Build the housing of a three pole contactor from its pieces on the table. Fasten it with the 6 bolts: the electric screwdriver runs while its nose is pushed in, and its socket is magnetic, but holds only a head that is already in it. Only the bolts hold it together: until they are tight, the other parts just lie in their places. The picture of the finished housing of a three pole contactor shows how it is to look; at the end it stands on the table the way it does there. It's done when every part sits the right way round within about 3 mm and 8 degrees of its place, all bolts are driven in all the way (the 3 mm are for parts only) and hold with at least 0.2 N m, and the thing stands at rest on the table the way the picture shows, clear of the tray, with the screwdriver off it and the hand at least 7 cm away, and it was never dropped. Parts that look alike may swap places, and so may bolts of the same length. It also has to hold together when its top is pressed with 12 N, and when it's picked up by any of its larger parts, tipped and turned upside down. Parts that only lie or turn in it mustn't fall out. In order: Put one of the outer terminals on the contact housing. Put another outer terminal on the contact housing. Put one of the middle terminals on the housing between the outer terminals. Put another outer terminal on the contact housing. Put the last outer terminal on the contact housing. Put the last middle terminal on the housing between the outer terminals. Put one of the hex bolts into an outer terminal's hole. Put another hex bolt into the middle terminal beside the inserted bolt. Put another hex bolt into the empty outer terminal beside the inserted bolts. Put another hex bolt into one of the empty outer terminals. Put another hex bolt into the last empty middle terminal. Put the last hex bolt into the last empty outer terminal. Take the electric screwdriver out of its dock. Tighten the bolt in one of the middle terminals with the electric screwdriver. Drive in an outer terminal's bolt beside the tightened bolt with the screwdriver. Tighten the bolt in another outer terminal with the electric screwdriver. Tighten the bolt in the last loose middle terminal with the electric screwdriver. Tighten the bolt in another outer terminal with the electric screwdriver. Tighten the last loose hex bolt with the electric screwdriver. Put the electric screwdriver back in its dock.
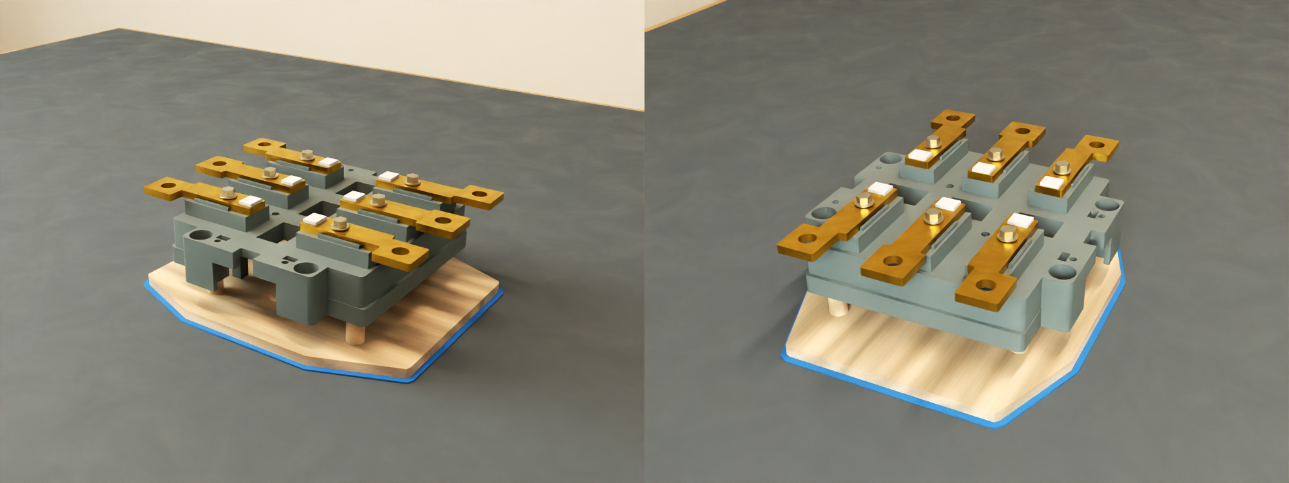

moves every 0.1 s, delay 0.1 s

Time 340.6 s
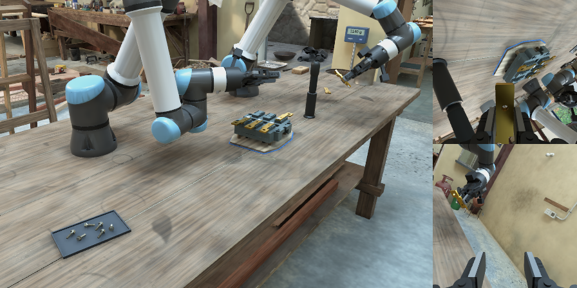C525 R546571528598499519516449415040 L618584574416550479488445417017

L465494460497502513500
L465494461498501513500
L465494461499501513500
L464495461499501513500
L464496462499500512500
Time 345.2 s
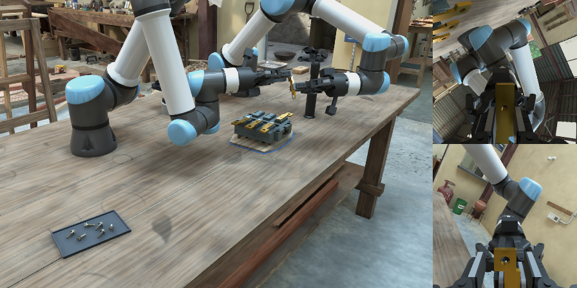C525 R556571529597497522518450415040 L562578523402500480517451415017

hold
R500500500500500500472
hold
hold
hold
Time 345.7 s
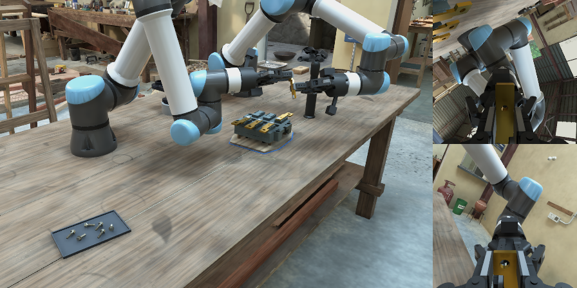C525 R556571529597497522518450415023 L562578523402500480517451415017

hold
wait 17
L500500500500500500517
hold
hold
hold
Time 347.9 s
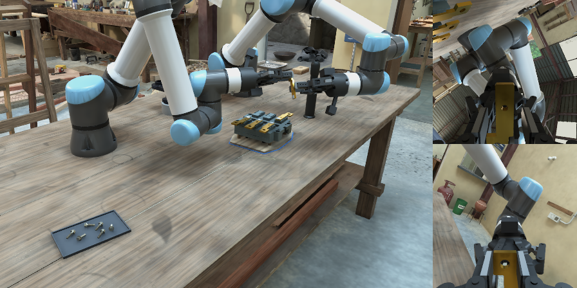C525 R556571529597497522518450415023 L562578523402500480517450415035

L501500500
L503500501
R499499500 L509501503
R497499501500500501500 L517500506501500499500
R494499505501501505500 L525498512501499498500
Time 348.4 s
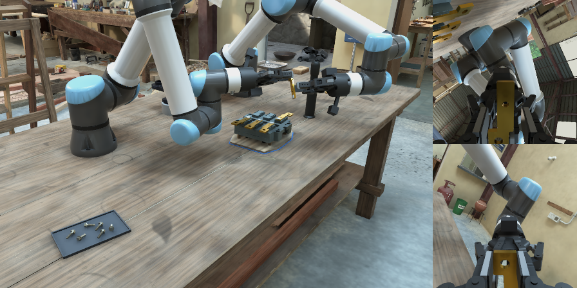C525 R556571529597497522518450415023 L565578524402500480517451415035

R490499513502501511500 L531495519502499497500
R490502522502501519500 L536494526503499496500
R491507529501501526500 L538494532504498494500
R492512534499501530500 L537496536504497493500
R491516536497500532500 L535498537505497492500
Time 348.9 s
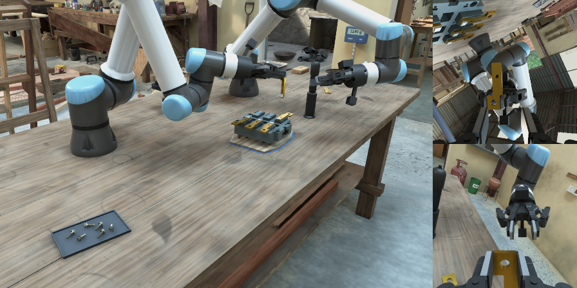C525 R552573541593530522533462413023 L586575539403510477517454413035

R491519535495499533500 L533500537506497492500
R491521535492497533500 L533500539507497492500
R491523533490495532500 L532503540507496491500
R492524531489493532500 L532505541507496491500
R492525528488492531500 L532507541508495491500
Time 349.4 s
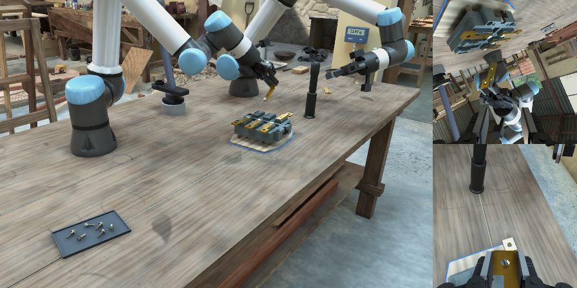C525 R549586559559579519556478420023 L604576560408526472517462409035

R491526525487490530500 L532507542509494491500
R491528521487489528500 L529507542509494491500
R493529517486488526500 L527508542510494490500
R495528513488489522500 L526508543510493490500
R497525508491492517500 L525507545511492490500
